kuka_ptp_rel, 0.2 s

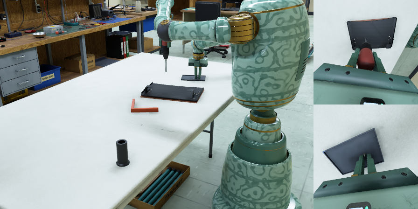R joints 55 47 -64 97 92 -103 -25, 473 -270 15, 0 0 -100, -98 -20 0, 10. L joints 92 8 -67 76 133 -141 24, 532 28 269, -1 0 -100, -100 9 1, 36. Torso joints 296. Base. Camera -322 1530 648, 48 -79 -38, -86 -51 -2

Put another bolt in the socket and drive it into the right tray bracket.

R: PTP_REL {A1 0.07, A2 -0.12, A3 0.01, A4 -0.28, A5 0.09, A6 -0.02, A7 -0.68}
R: GRIP(7.0)
L: PTP_REL {A1 -0.01, A2 -0.02, A3 0.02, A4 -0.08, A5 -0.02, A6 -0.01, A7 -0.05}
L: GRIP(26.5)
